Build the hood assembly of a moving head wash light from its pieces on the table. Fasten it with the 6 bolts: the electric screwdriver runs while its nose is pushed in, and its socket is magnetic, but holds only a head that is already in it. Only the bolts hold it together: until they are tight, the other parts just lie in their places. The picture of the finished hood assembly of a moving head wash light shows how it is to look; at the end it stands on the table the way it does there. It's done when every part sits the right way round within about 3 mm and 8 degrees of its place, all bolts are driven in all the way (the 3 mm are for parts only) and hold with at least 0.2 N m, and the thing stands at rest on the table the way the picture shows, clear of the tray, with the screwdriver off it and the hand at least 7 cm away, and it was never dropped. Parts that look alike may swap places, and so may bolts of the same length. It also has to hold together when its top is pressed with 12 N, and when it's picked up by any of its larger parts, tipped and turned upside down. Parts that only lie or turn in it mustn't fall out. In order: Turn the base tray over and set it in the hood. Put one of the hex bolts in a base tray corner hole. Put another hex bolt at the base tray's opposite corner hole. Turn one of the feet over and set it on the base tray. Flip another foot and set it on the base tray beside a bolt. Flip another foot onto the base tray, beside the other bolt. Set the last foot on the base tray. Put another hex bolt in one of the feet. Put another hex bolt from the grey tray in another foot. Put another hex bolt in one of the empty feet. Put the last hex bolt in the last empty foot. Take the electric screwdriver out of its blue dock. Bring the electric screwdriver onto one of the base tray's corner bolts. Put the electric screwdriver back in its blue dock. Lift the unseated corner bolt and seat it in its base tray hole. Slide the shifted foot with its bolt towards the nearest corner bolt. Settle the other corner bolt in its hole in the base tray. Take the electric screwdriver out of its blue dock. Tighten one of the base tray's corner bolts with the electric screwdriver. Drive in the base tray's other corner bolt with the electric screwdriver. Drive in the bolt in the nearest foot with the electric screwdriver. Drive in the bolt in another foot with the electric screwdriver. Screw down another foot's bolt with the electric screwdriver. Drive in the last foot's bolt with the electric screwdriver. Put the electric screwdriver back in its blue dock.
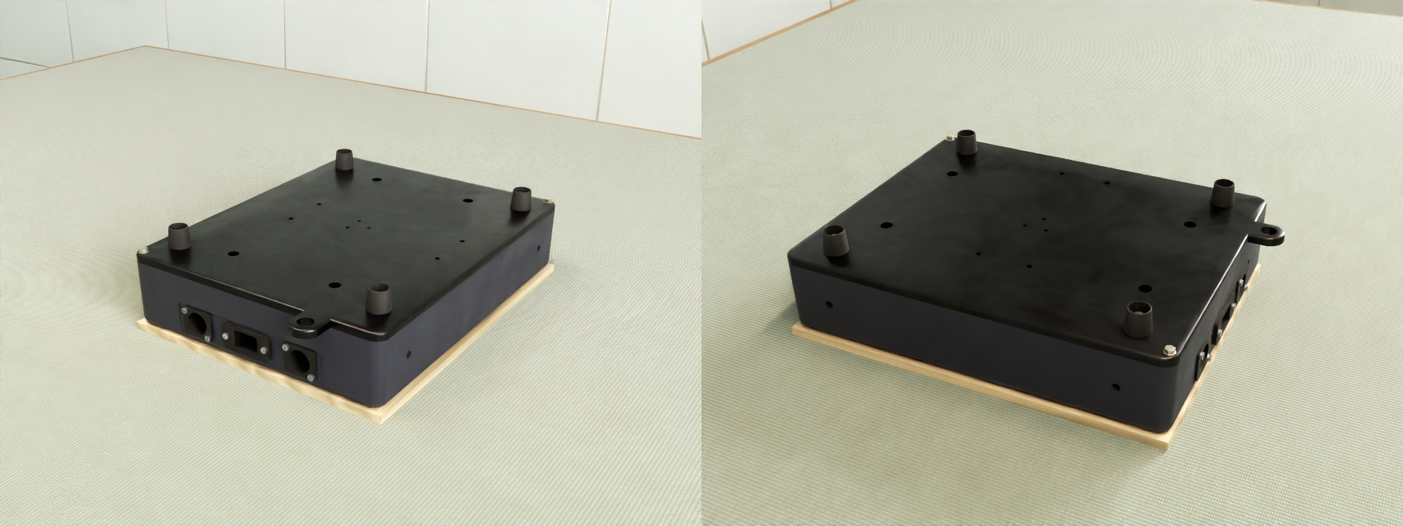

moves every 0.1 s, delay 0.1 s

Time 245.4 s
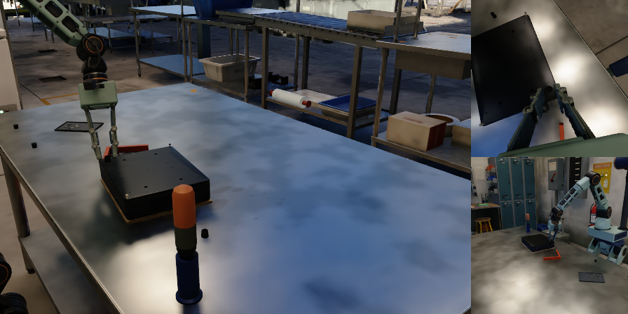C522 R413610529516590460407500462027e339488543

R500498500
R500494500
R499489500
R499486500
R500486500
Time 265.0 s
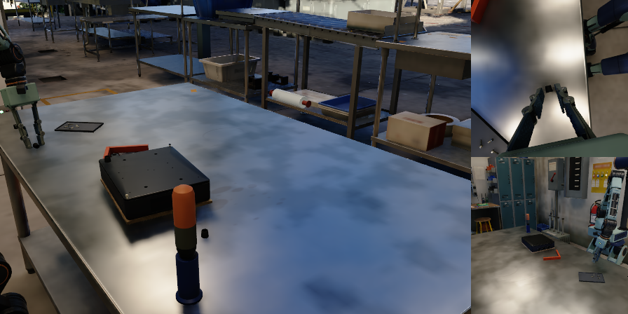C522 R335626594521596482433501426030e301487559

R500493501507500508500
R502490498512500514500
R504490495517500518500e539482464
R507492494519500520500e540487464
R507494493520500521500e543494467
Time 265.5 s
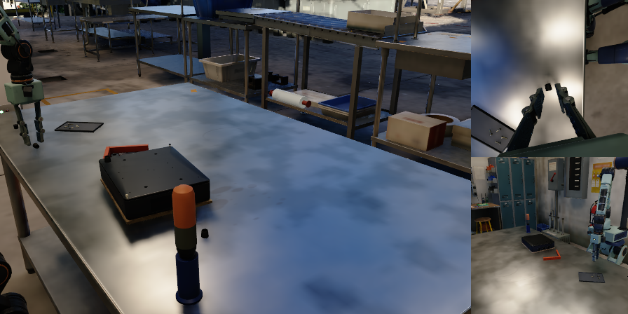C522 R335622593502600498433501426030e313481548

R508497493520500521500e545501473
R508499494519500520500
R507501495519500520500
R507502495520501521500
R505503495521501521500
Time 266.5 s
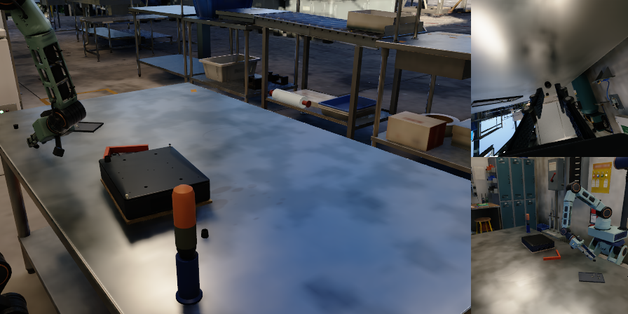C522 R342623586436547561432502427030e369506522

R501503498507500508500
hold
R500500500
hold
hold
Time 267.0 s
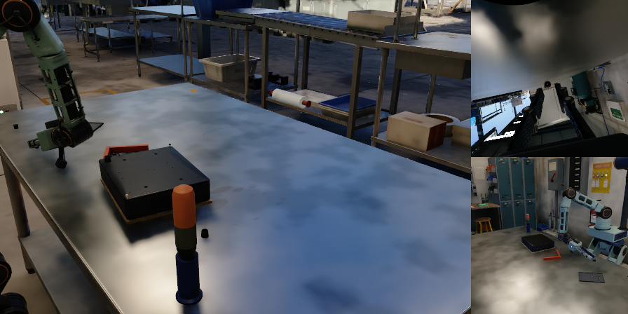C522 R342624586432535565431502427030e377517518

hold
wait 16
R499502501
R498503503
R497504505
R496505505499501500500
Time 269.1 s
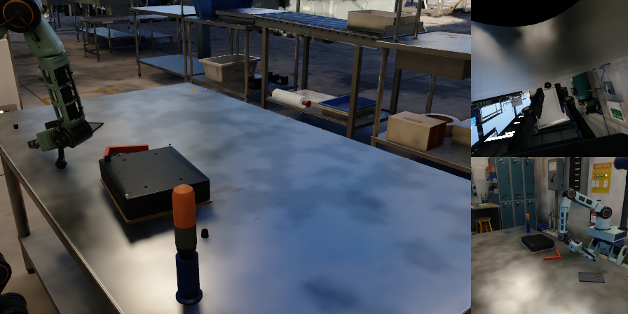C522 R342625586432535565431502427030e377518518

R497505504
R497504503
R499503502
hold
hold
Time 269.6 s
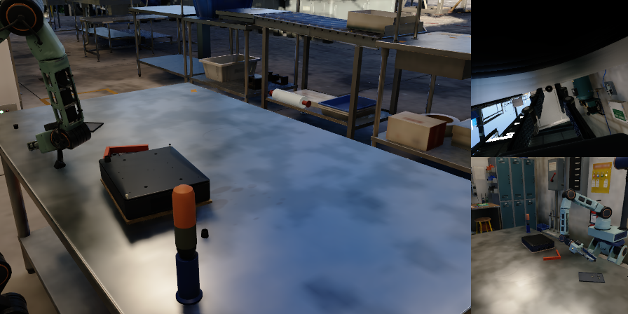C522 R340627588433535565431501428030e378519520

R500500500500500500478
hold
hold
hold
hold
hold
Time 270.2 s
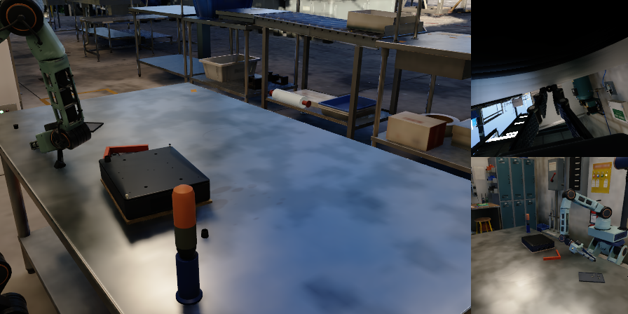C522 R340627588433535565431501428014e378519520

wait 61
R500499500
R500497500
R502493499500499499500
R504489498499498499500
R509486496497495497500
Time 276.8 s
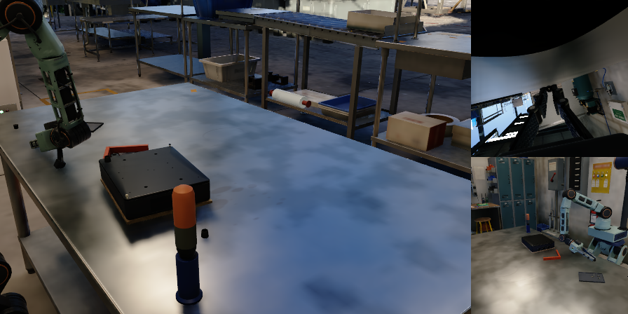C522 R340626588433535565431501428013e377518520

R517484493496491494500
R526483489494486491500
R533485484492483488500
R539486481491480485500
R542488480491478484500
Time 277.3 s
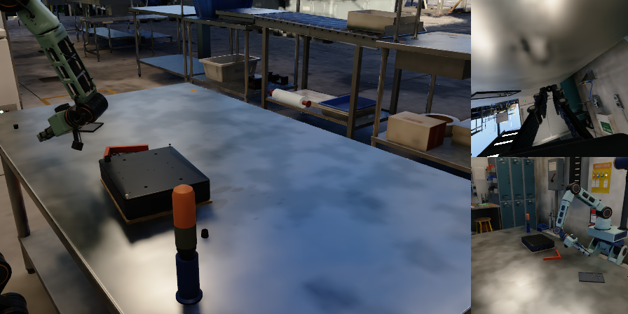C522 R352617583428551547447502415014e369506524

R542490480492478483500
R543490480494479482500
R544489480496478482500
R542490481497478482500
R543491482498478481500
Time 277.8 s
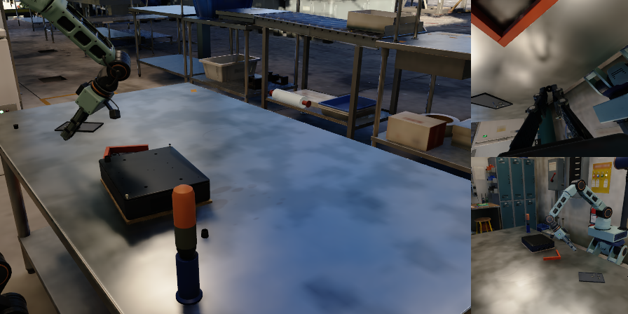C522 R375611572437577512485502401014e362501531

R543492482500478481500
R544492482502478480500
R544492482503478481500
R544492481505478481500
R544492481506478482500
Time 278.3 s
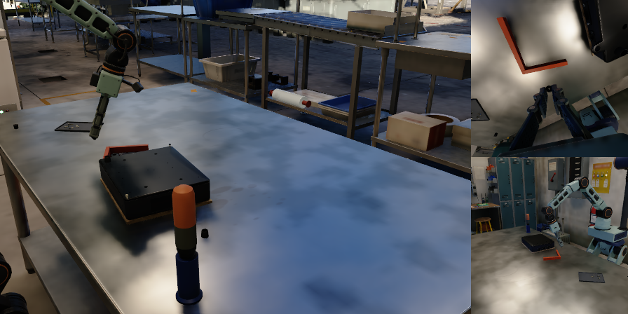C522 R399606563468594493526502404013e357495531

R542491482508479483500
R543492483509479483500
R544493483511478484500
R544494483512478485500
R544495483513479486500
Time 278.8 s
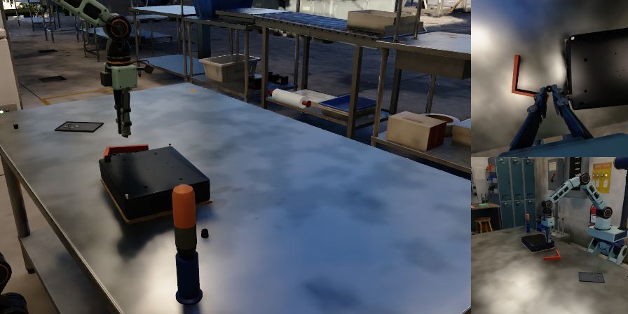C522 R423601553500600503563502423013e353489521

R543495484514479487500
R541498486514480489500
R535501487513483491500
R528503489511487493500
R521504492509490495500
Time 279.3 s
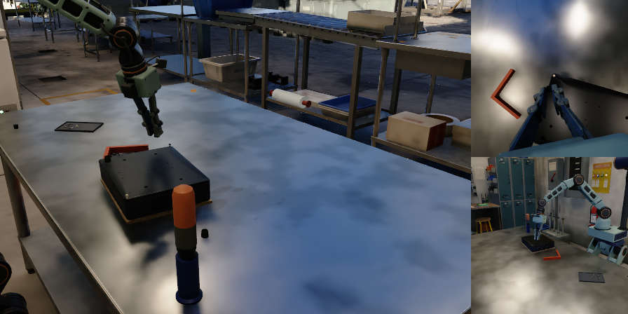C522 R445600545514594530588502453013e361493502

R512506496506494497500
R505506499
R501503500
R500502500
R500501500
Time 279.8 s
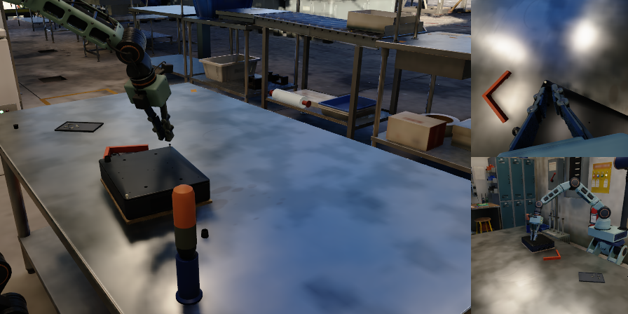C522 R452602543515590540592501462013e365498494

hold
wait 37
R500501500
R500504501500499500500
R500508501
R500510500
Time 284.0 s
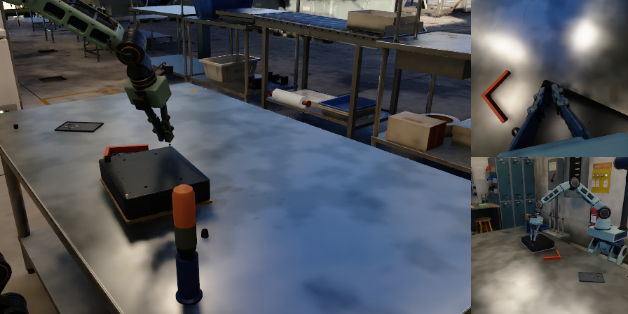C522 R452603543515590540593501462013e366499494

R500511499500500499500
R500510499
R500507500
R500505500
R500504500
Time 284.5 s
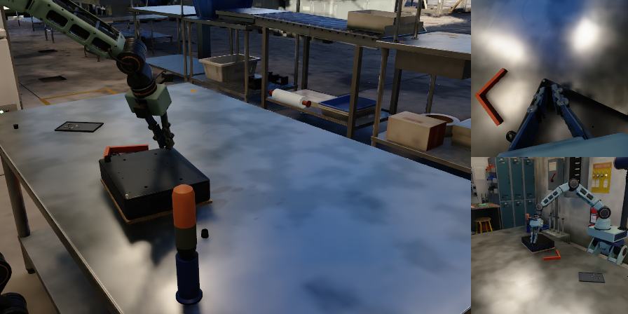C522 R452608543516590540593500463013e367501493

hold
R499501500
hold
R500500500
hold
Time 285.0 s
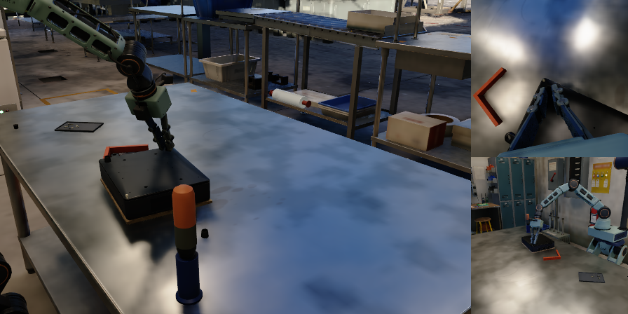C522 R452610543516590540593500463013e368501493

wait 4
R500500500501500500515
R500500500501500500513
R500500500500500500500
R500500500
hold
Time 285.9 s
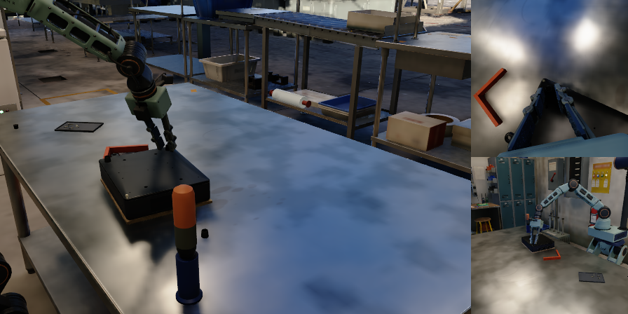C522 R452610543516590541593501463027e368501493

R500498500
R500496500
R500492500
R500489500
R500486500
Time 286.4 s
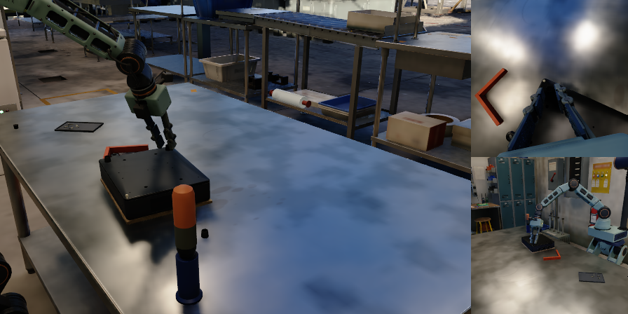C522 R451608543516590540593501463027e367500493

R500486500
R500488500
R500492500
R500496500
hold
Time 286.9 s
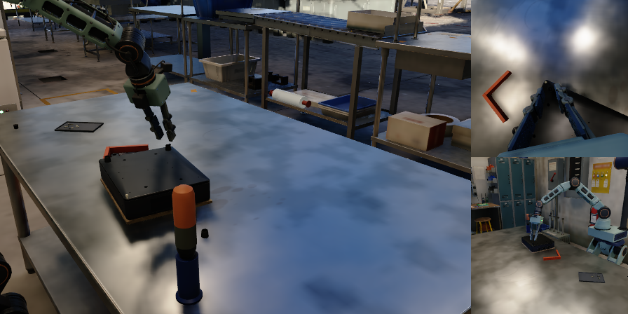C522 R451601543516590540593500463027e365498493

hold
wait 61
R500500501500500500503
R496500503499502501500
R490500505497504502500
R481501510494507503500
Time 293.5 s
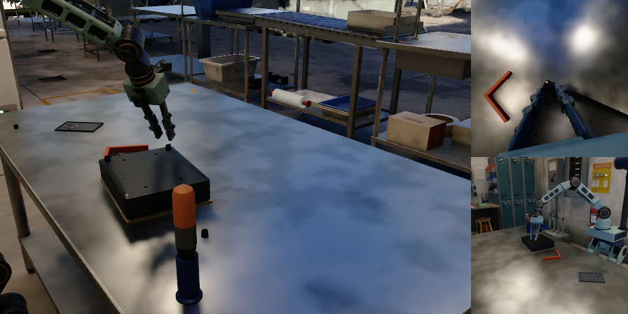C522 R450601544516591539592501461030e364497494

R474502516492510504500
R466502522490513506500
R460502526489515508500
R459501526488516509500
R459502525488516509500
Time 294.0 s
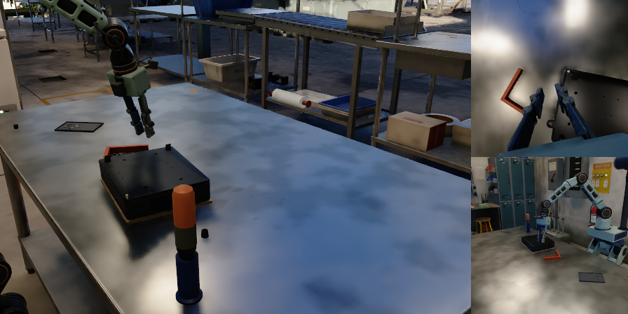C522 R433602554513597520581502441030e356489510

R458502526489517510500
R457502526490517511500
R456503527491517512500
R456506527491516513500
R456507527492516513500
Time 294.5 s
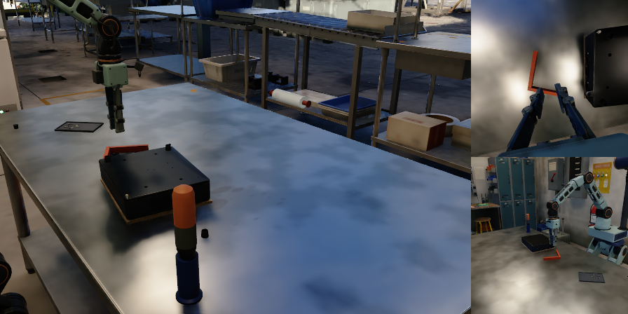C522 R410603568497600499558501418030e348487528

R457506527493516513500e504511518
R457506527495517514500
R457507528495517514500
R457507529496516514500
R457506529497516514500
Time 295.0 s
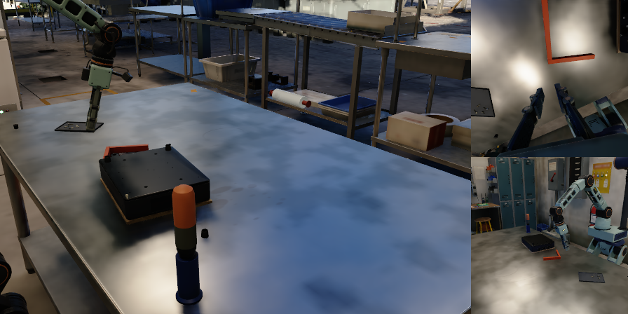C522 R386607583471595492529501404030e350494540

R458505528498517515500
R457505527499517515500
R457506528500517515500
R457505528501516515500
R457506528502516515500
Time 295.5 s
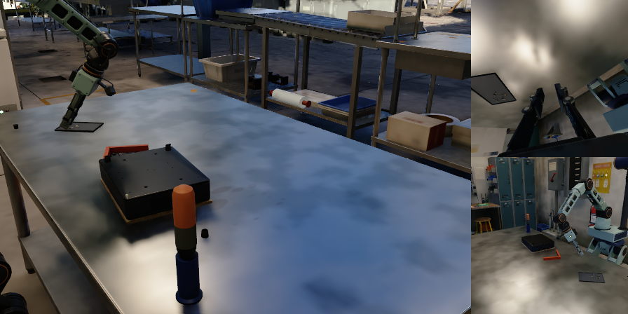C522 R362610598445584502498501400030e352499545

R458506528503517514500
R456508528504517514500
R456508528505517514500
R458507528505517513500
R459507527506517513500
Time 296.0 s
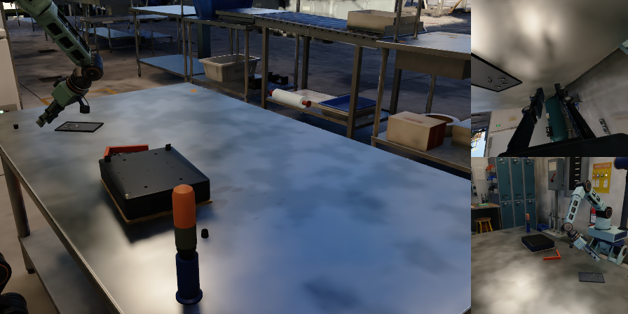C522 R338614613429566526467501406030e355503546

R460508527507517512500
R461508528508517512500
R462509527508516511500
R464511526508515510500
R469512522507512508500
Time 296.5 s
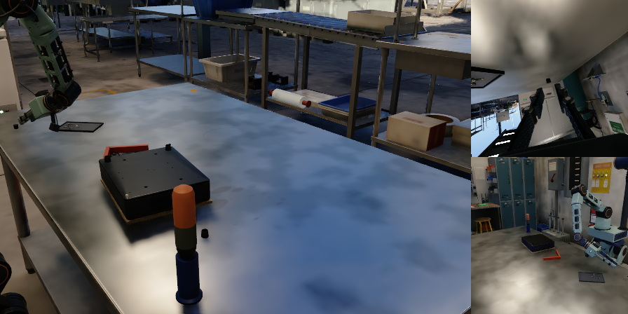C522 R318617627428546551443501418030e363511546

R475512517505509505500
R484510511503506502500
R492508505502503501500
R498504502
hold
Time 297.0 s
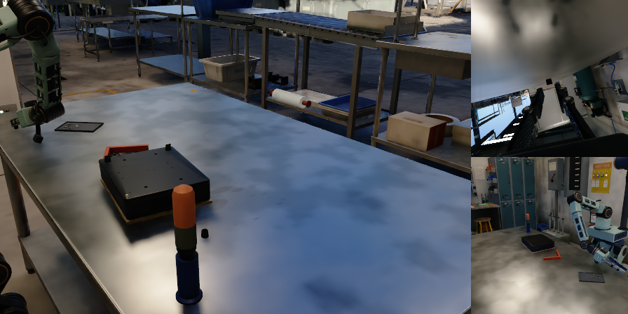C522 R306623635432535565431501428030e370525546

hold
R500501500
hold
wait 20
R499500501
R497501502
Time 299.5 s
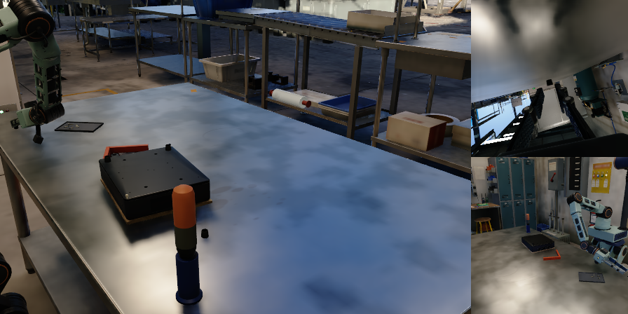C522 R306623636433535565431502428030e370526546

R495502503
R495503503
R495502504
R496502504
R495502503
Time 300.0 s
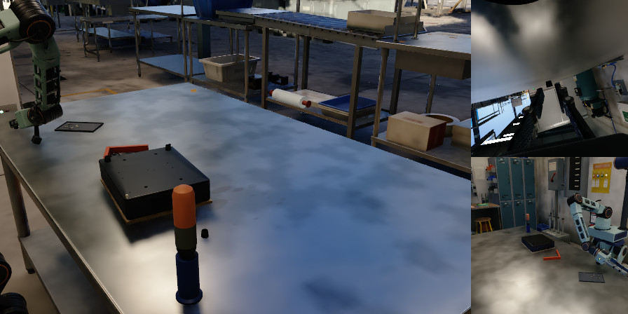C522 R303624637433535565431502428030e370527548

R495502503
R496502504
R497502504
R497502503
R497501502
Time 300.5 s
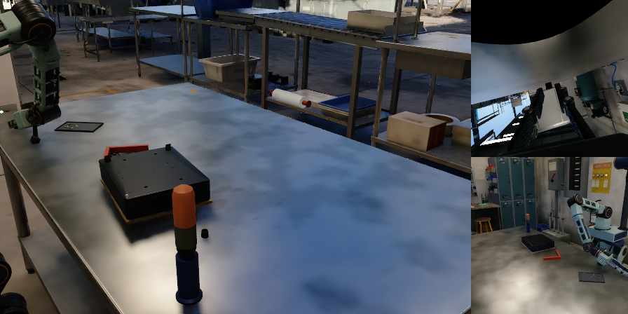C522 R301625639432535565431502428030e370529550

R499502501
R499503500
R500504500
R500503500
R500503500
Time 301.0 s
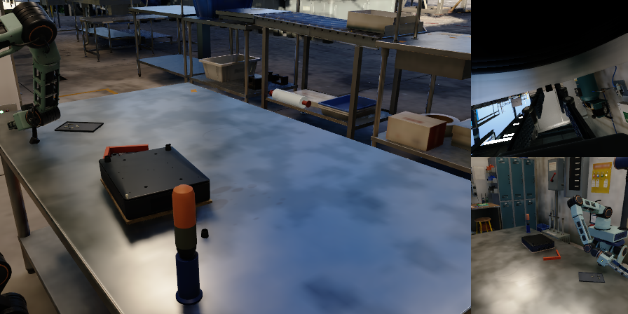C522 R300627640433535565431502428030e370531551

R500502500
R500500500
hold
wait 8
R499500501500500500479
hold
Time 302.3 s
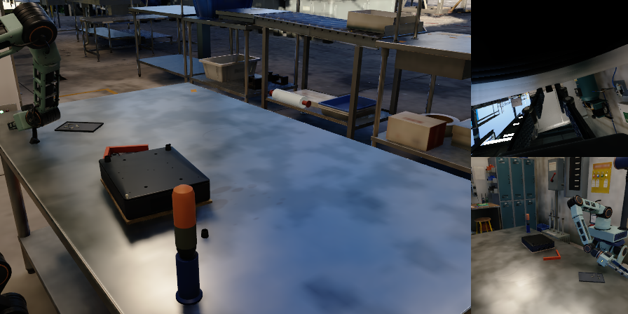C522 R300627640433535565431502428030e370531551

hold
hold
hold
hold
R500499500499500499500
